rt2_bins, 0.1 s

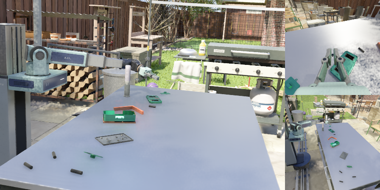R 763 318 144, 84 -47 -26, -48 -88 3, 6. Base. Camera 1165 -1958 555, -21 95 -23, 97 22 5

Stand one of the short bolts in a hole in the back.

0 128 129 114 128 128 128 255 128 128 128
